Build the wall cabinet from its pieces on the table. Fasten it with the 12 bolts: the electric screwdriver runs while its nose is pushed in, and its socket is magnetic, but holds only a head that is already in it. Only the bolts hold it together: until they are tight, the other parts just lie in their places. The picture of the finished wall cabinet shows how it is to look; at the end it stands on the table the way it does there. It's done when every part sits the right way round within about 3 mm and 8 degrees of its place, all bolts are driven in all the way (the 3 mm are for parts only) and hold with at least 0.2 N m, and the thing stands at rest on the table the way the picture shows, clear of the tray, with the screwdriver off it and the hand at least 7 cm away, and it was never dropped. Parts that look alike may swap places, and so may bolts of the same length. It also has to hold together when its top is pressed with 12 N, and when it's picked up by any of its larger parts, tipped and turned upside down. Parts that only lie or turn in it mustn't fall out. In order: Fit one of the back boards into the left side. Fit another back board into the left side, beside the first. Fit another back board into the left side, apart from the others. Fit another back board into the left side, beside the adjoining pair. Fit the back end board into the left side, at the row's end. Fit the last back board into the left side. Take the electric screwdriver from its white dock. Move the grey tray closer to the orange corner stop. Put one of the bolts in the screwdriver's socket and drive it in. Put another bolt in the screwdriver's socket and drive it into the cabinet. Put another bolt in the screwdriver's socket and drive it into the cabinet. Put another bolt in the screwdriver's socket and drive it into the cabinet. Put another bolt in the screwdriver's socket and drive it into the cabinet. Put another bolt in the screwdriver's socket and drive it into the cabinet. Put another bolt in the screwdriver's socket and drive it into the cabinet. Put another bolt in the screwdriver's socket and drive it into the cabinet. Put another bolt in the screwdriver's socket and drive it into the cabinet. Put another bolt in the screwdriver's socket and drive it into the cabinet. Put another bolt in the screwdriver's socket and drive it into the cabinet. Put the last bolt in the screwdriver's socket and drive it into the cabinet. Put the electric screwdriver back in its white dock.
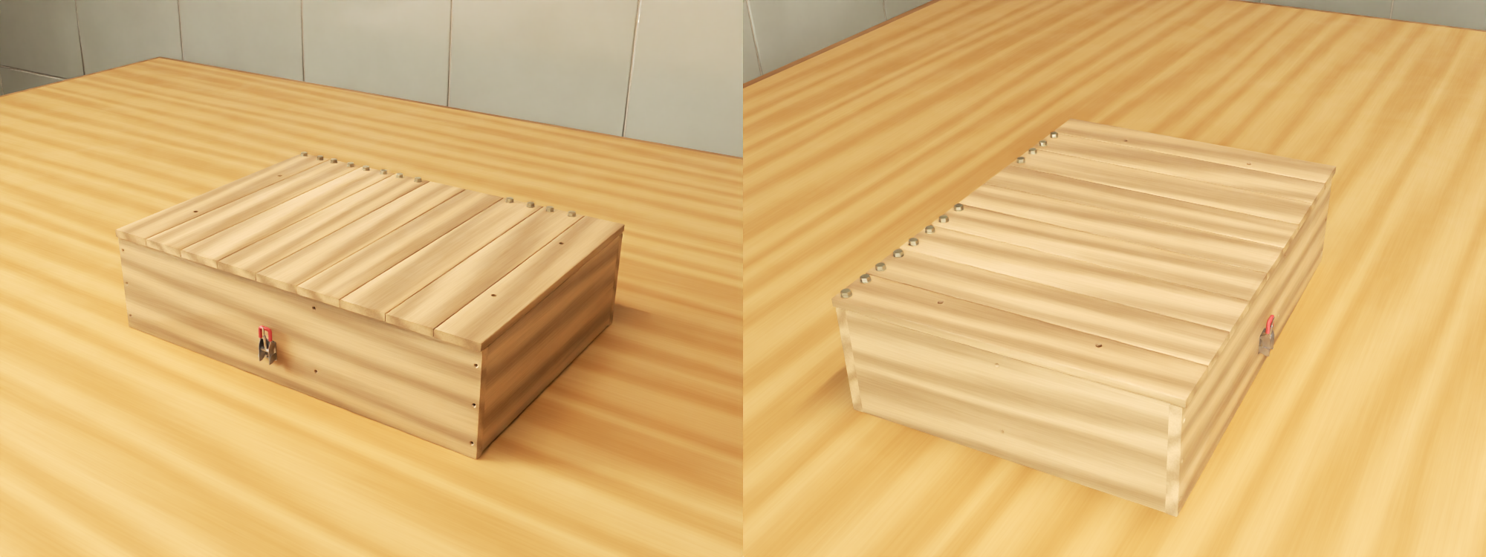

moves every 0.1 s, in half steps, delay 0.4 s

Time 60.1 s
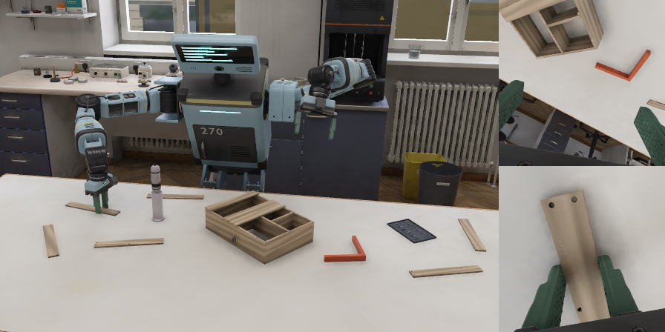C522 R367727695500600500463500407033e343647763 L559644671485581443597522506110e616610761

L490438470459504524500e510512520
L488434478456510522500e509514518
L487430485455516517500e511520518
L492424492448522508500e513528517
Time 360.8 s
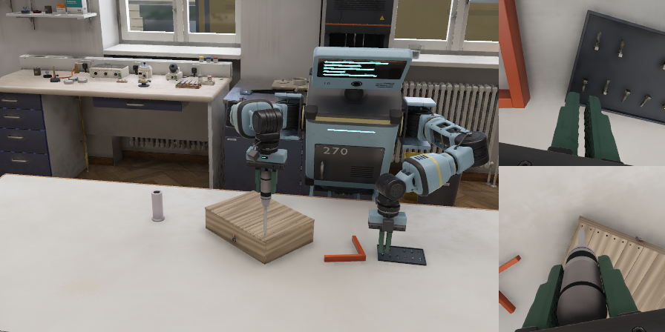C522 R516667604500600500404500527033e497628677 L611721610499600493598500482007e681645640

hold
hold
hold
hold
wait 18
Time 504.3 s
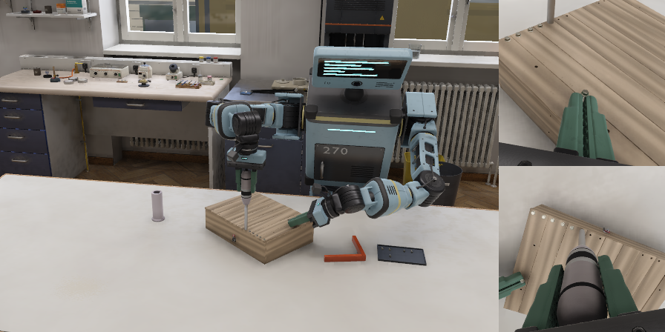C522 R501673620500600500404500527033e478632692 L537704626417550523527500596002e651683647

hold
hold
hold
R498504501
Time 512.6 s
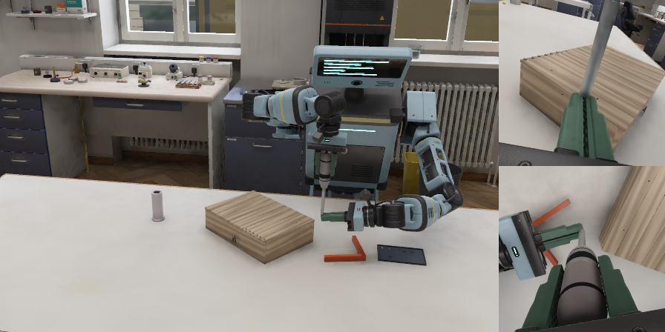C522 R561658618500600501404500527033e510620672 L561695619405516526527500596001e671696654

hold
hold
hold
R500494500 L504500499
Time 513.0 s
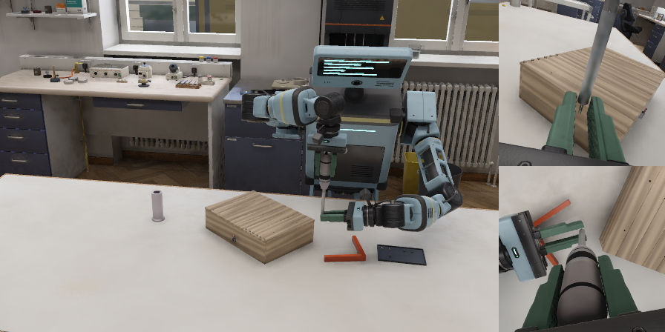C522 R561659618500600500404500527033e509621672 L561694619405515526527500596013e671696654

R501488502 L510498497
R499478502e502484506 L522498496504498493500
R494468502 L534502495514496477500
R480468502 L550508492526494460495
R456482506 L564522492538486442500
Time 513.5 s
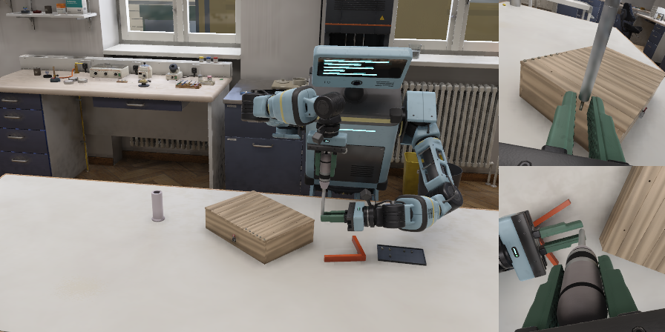C522 R561658618500600500404500527033e510621672 L561694618405515526527499596013e671696654

R428496510 L579532493546476427500
R409508509 L590538496546468421500
R400516507 L596542496544460419500
R396522506 L596542496538452421500
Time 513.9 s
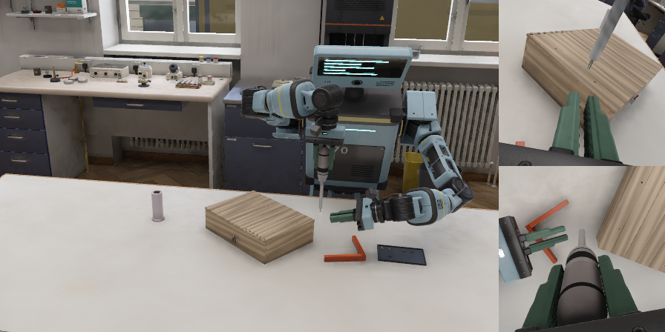C522 R558653619500600500404500527033e509617674 L570695617409532526521481596006e678690651

R394522509 L596540494530446421500
R394520509 L598540494522440421500
R396520508e450514543 L594538495515436425500
R394522509 L586538497507434429500
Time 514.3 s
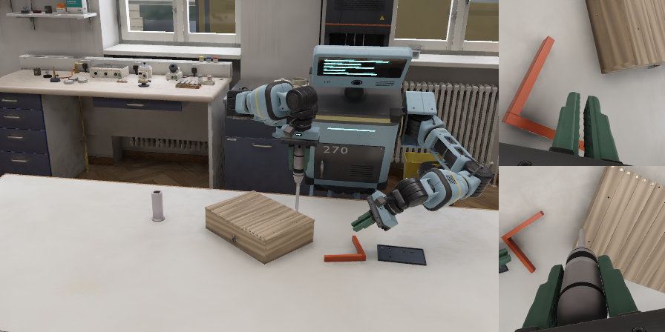C522 R539655621501600500404500527033e497620680 L589704616433571522475450583006e689673646

R403520510 L566538498501440437500
R421520507 L539536499497454453500
R443520505 L518532499496472470500
R468516503 L506524500498488486500
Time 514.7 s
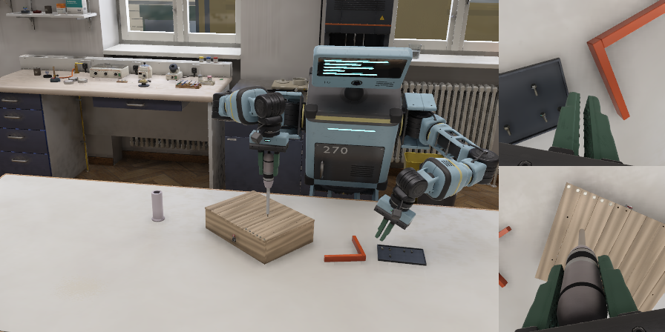C522 R516660623501600500404500527033e484624688 L610713615474596513419471551006e692661644

R488512503 L501514502
R497508503
R501504502
R500502500 L500500500
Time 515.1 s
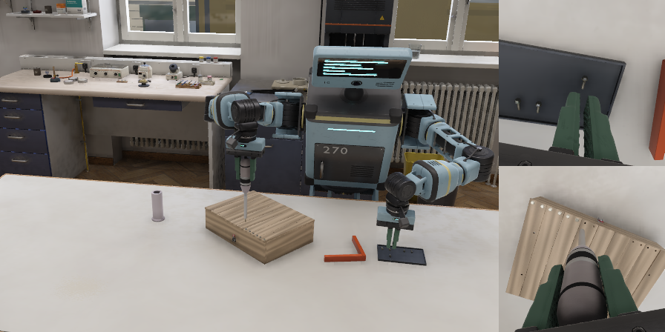C522 R500665624501600500404500527033e477628695 L618720614501600507403499524006e687658642

hold
hold
hold
hold
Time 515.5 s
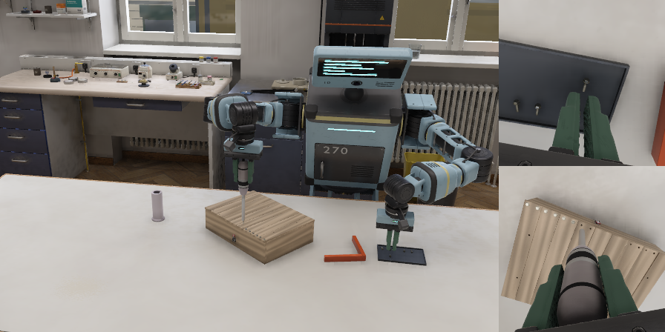C522 R499667625500600500404500527033e476629696 L618721614502600507403500524006e687659642

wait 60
L500502500
R499504496 L498514499500494500500
R498512492 L496528499500490500500
R498516492 L498526499500492500500
R499514496 L500516500
R500512500 L500508500
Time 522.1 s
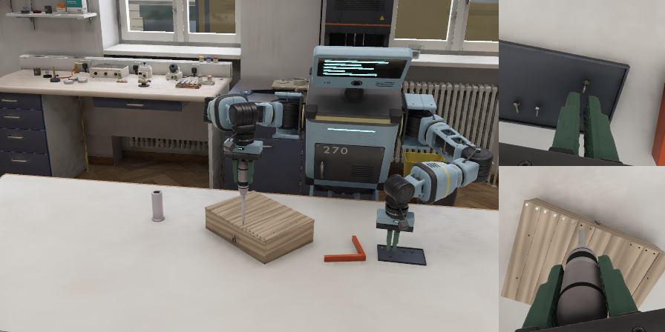C522 R499667624500600500404500527033e476630696 L618721614501600507403500524006e687659642

R501512502 L500506500
R501512502
R500512500 L500502500
R500512500
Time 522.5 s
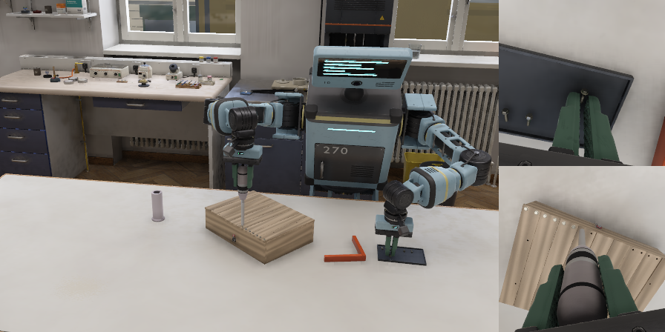C522 R499671623500600500404500527033e476631695 L617726614501600508402500519006e686661642

R500510500
R500510500500500500500 L500502500500500500497
hold
hold
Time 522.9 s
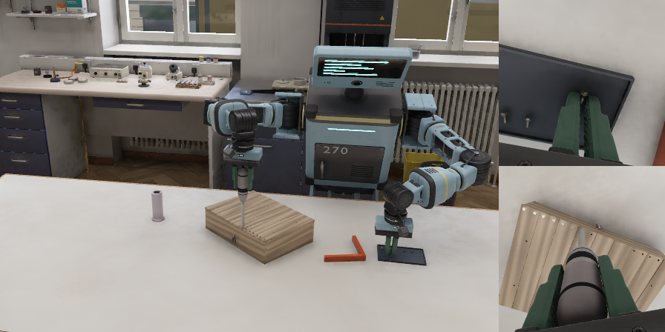C522 R499672623500600500404500527033e476632695 L617726614501600507402500519006e686662642

hold
hold
L500502500500500500497
hold
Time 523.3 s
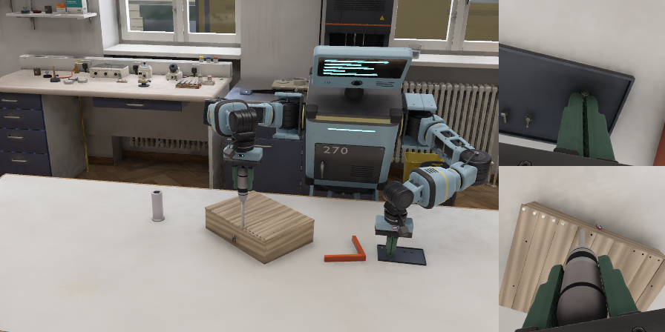C522 R499672624500600500404500527033e476632695 L617726614501600507402500519002e686662642

hold
hold
hold
hold
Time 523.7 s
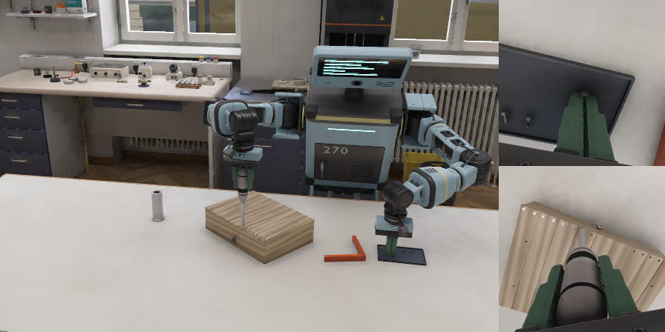C522 R499672623500600500404500527033e476632695 L617726614501600507402500519001e686662642

hold
hold
hold
hold
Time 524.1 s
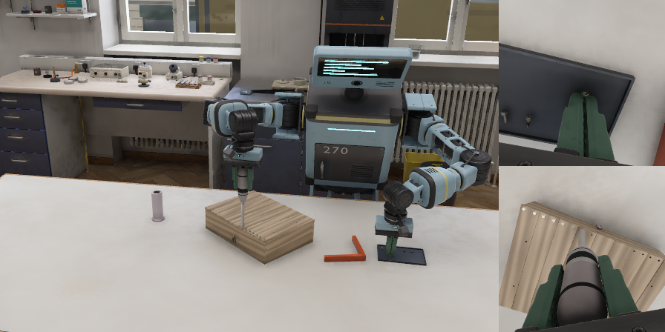C522 R499672623500600500404500527033e476632695 L617726614501600507402500519001e686662642

hold
hold
hold
hold
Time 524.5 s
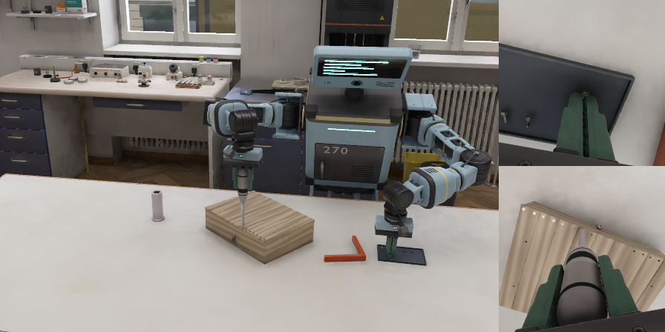C522 R499672623500600500404500527033e476632695 L617726614501600507402500519002e686662642

L499498498
L499490498e499488498
R500508500 L496478499501506504500
L490468503501516510500
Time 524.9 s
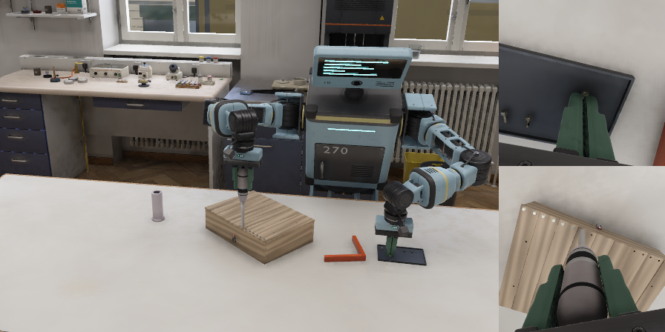C522 R499672623500600500404500527033e476632695 L617726614501600507402500519002e686662642

R500508500 L471464506502528520500
R500508500 L440462508502542531500
R500510500 L412468512502550537500
L394472515499552540500
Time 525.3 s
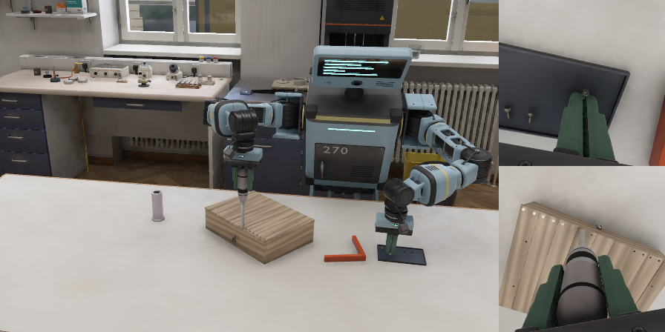C522 R499673623500600500404500527033e476632695 L617723614499600507402498522002e686660642

R499510498 L386476515493552541500
L386476517489552543500
R500510500 L388476517485550544500
L387476513481548545500
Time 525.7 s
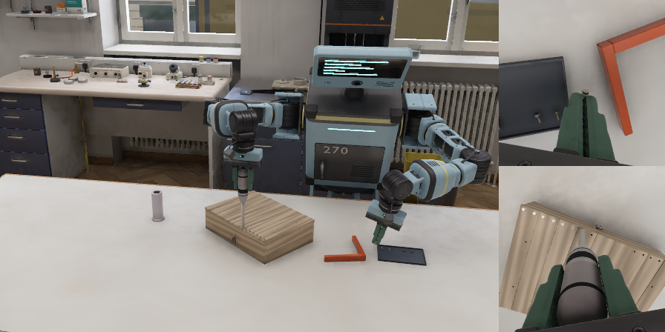C522 R499673624500600500404500527033e476632695 L603716617479597512418476551002e685660642

R498510501 L387474513479546545500
L388470515477546546500
L388468517473542545500
L389470518469540546500
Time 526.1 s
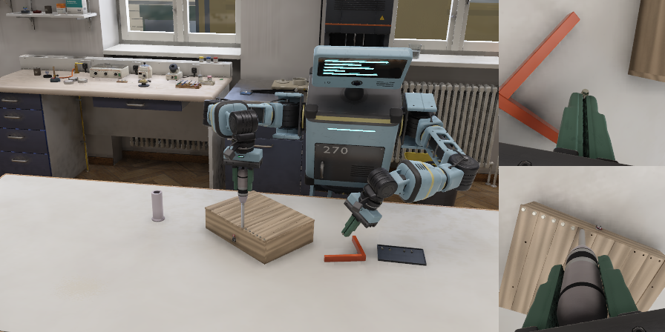C522 R499673624500600500404500527033e476632695 L578710620455588517454461580002e675665641

L399474516467536546500
L414484511467532545500
L439498505471526537500
L465512501477518529500
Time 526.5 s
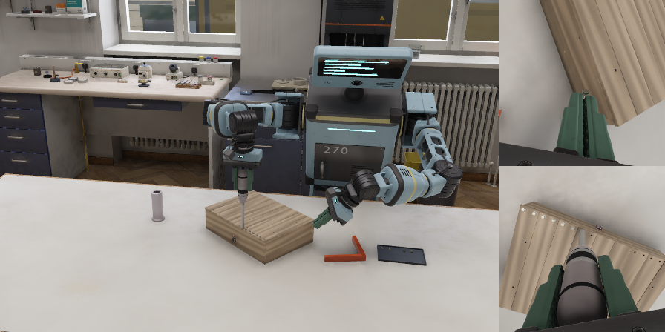C522 R499673624500600500404500527033e476632696 L554704624434572521496469595002e662671642

L485516500486508518500
L498516501
L500512500
L500512500500502500500
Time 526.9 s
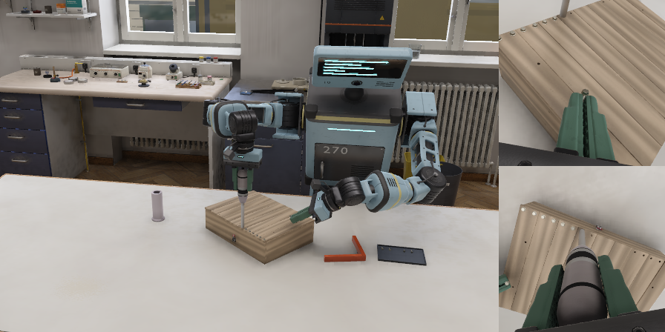C522 R499673624500600500404500527033e476632696 L537701626420555523524494597002e651679646

L500512500
L499512498
L499514498
hold
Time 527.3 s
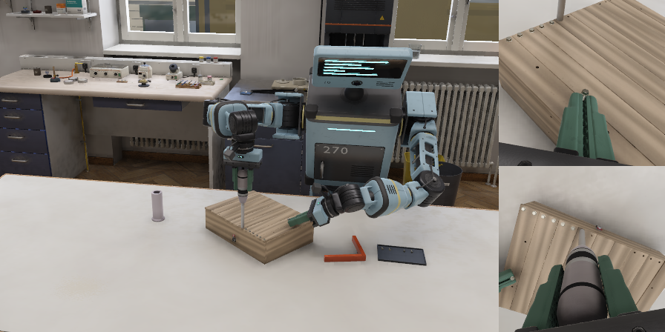C522 R499673624500600500403500526033e476632695 L537704626417551523526499597002e651683648

hold
hold
hold
hold
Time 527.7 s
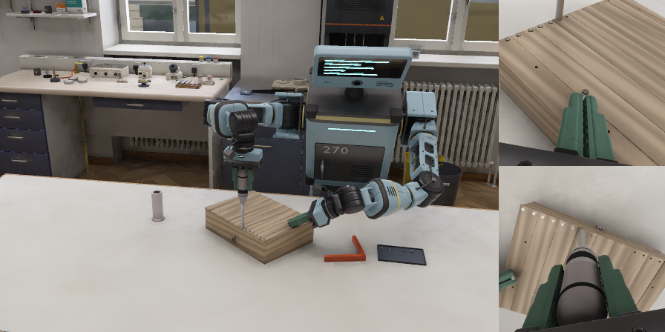C522 R499673624500600499404500526033e476632696 L537705626417550524527500596002e651684648

R499506498
R500494500
R500484500
R498480501
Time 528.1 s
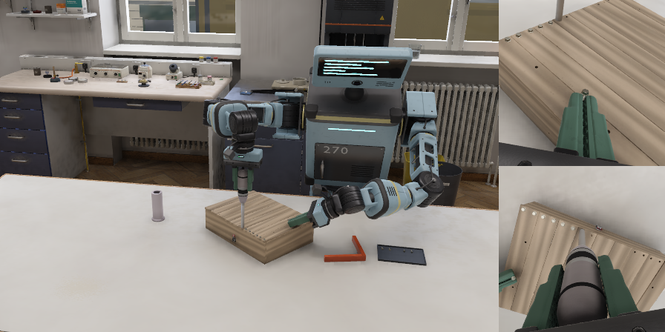C522 R499673624500600499404500526033e476632696 L537705626417550524527499596002e651684648

R500474500
R504472499 L500512500
R512466499 L500508500
R533464499 L500502500500500500500
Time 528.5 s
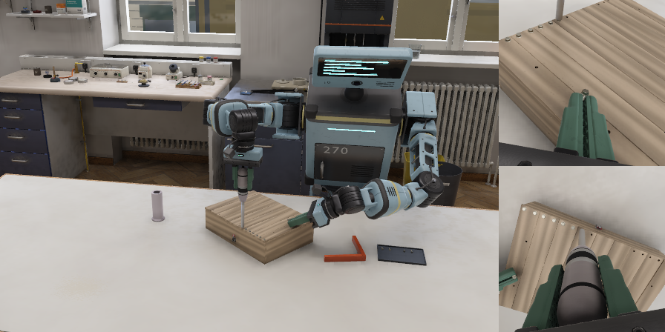C522 R499671624500600500404500527033e476632695 L537705626417550524527499596002e651684648

R560466498e522476483 L504494499502500506500
R586472495 L519482495504498513500
R600474493 L537474490506498521500
R604474494 L556472484507500527500
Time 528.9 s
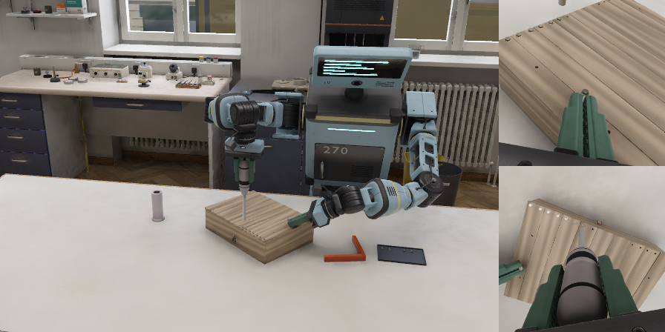C522 R501665624500600500404500527033e477629695 L537705626417550524527499596002e651684648

R602474492 L569474481508502529500
R604474492e554474464 L575476479508500529500
R606474493 L571478480507500527500
R607476495 L555484483505500519500
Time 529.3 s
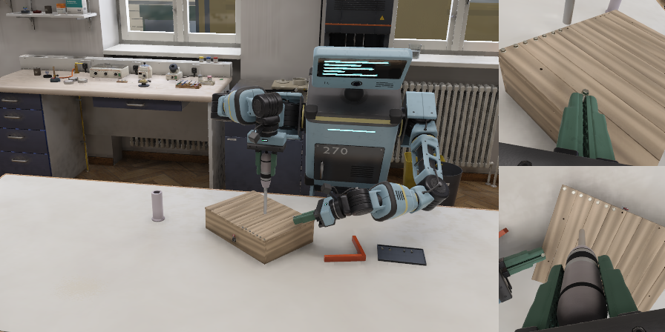C522 R519659622500600500404500527033e484625689 L542701625411539524526500597002e656687649

R603480496 L536490488503500512500
R588482496 L517494495502500506500
R570486497
R543494498
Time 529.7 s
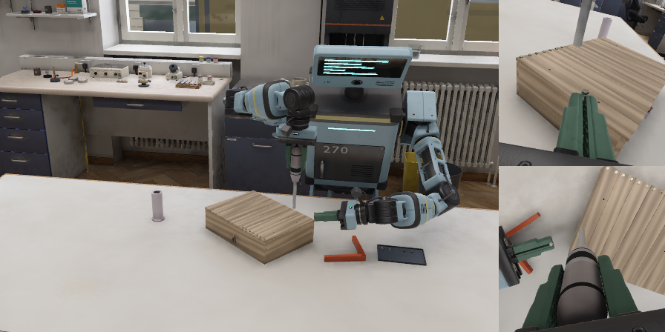C522 R542654621500600500404500527033e495620681 L557695620405519526526500597002e668695653

R520502498
R506504498
R502504499
hold
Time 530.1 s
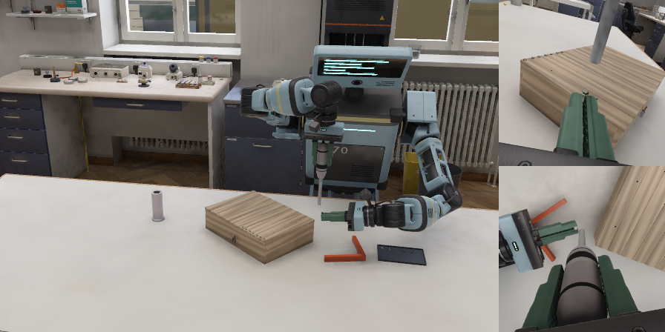C522 R560650620500600500404500527033e509617674 L561694619405515526526500597002e671697655

hold
hold
hold
hold
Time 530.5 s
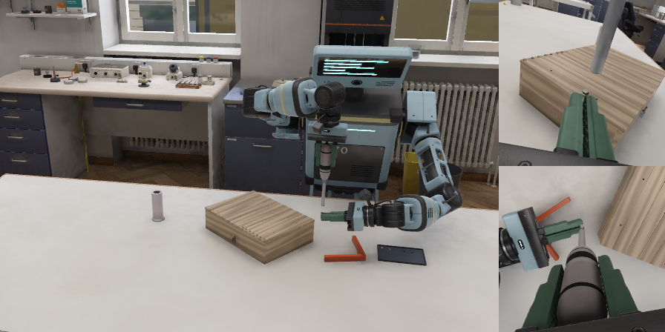C522 R561652620500600500404500527033e510617673 L561695619405515526526500597002e671697655

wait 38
R498506499
R497516497
R497520497
R499520498
R500514500 L500498500
R500510500
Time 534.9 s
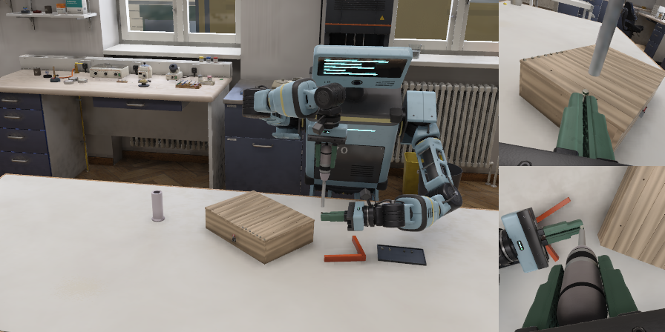C522 R561653619500600500404500527033e510617673 L561694619405515526526500597002e671697655

R502510499
R502512501
R504512501
R504512499
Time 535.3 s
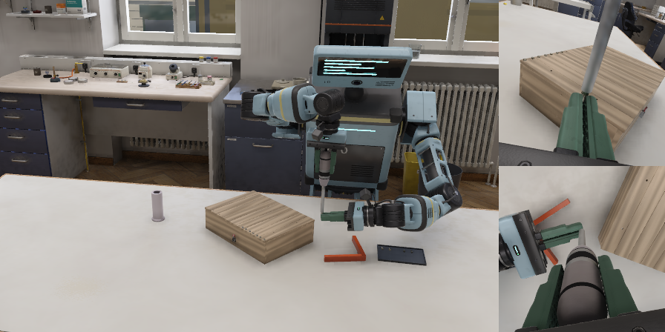C522 R561657619500600500404500527033e509619673 L561694619405515526526500597002e671697655

hold
R502510499499500498500
hold
R500506500
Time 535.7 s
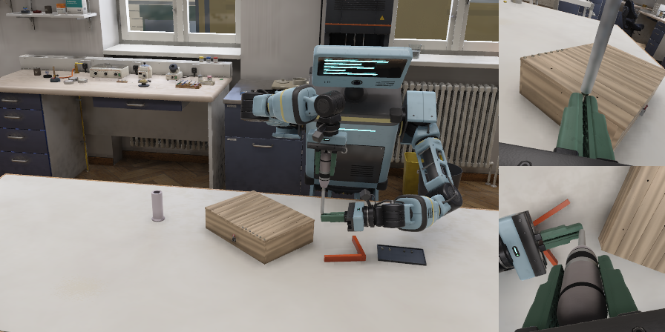C522 R561658619500600500404500527033e509620673 L561695619405516526526499597002e671697655

R500502500
R500500500
R500500500
hold
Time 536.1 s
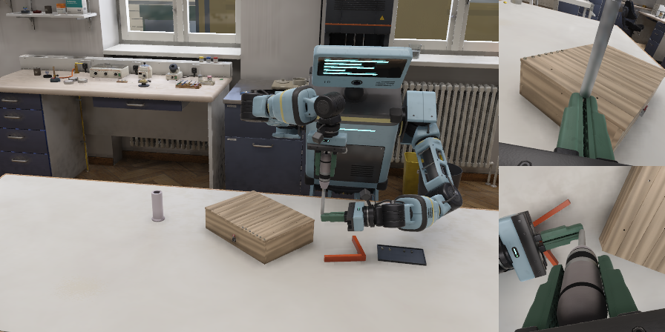C522 R561659619500600500404500527033e509620673 L561695619405516526526500597001e671697655

hold
hold
hold
hold
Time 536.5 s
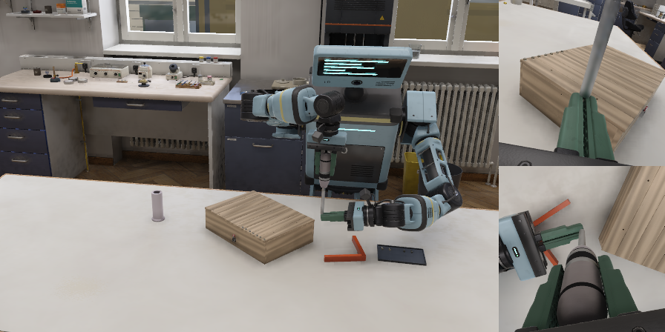C522 R561658619500600500404500527033e509620673 L561695619405516526526500597001e671696655

hold
L500498500
hold
hold
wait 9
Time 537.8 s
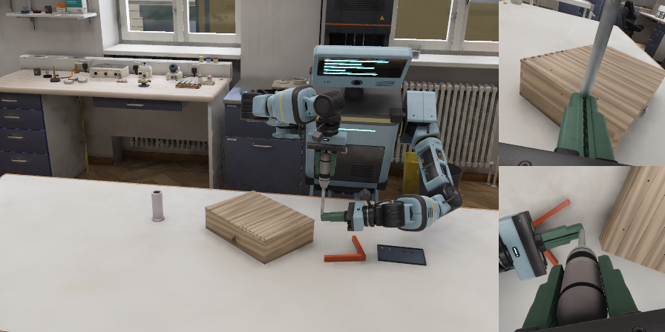C522 R561658619500600500404500527033e509620673 L561695619405516526526500597001e671697655

L500498500501500502515
L500498500501500502512
hold
hold
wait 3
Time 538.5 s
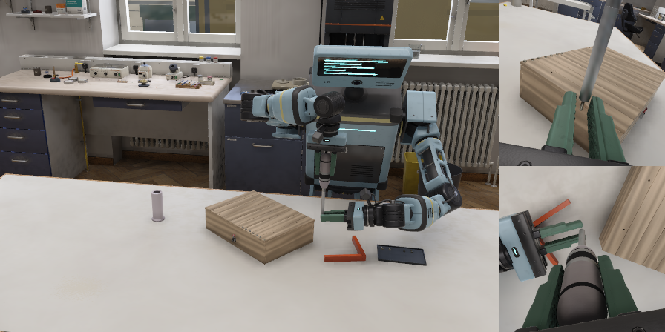C522 R561659619500600500404500527033e509620673 L561694619405515526526500597013e670697655

hold
R500496500
R500490500 L506500498
R500484500 L513498494501500498500
R498472501 L527498493507500490500
R490466503 L542500493516498477500
R462474506e478486519 L559512496528492457500
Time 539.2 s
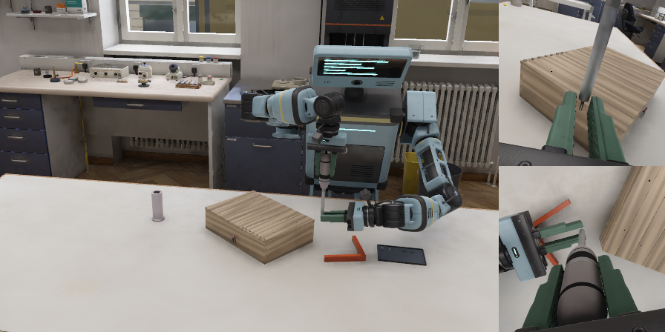C522 R561659619500600500404500527033e509620673 L561694619405515526526500597013e671697655

R434490510 L575522500538486442495e573434471
R410506513 L589532506541478432500
R399514511 L601534511541470431500
R392524514 L608540514538464429500
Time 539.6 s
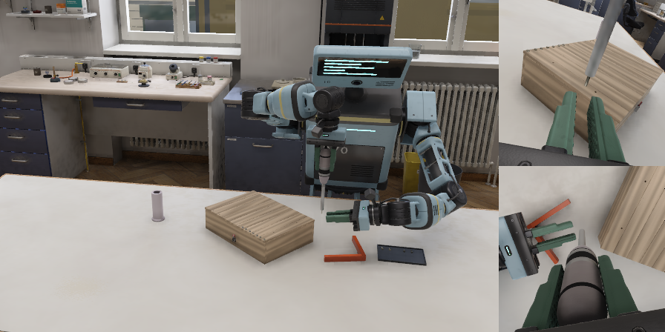C522 R560654619500600500404500527033e509618673 L566694617406522526525491596013e675694653

R390524516 L607538512535460430500
R390522516 L607538512530456429500
R394520515 L607538512524452431500
R394520513e450516545 L611536511519446433500
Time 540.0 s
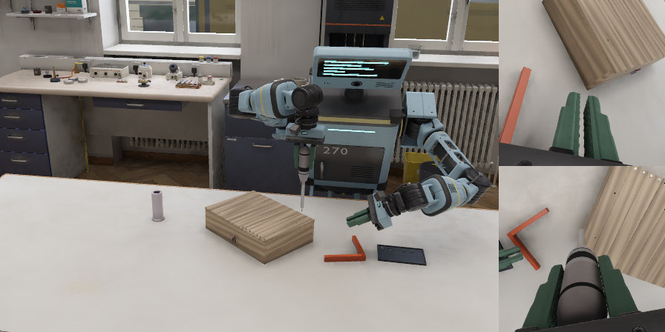C522 R542654621501600500404501527033e497620680 L585701619421556524497458591006e691679649

R397518512 L607534510511444435500
R408518511 L593532507506444438500
R424520511 L574534504500446442500
R452518507 L546532502496458455500
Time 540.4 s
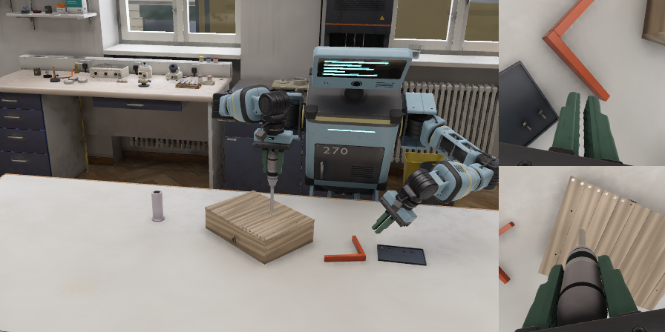C522 R519659625501600500404501527033e483625690 L608709621452586518445454570006e702667649

R478516504 L520530498496472470500
R494510502 L508524500498486486500
R498504501 L502516499
L500508500
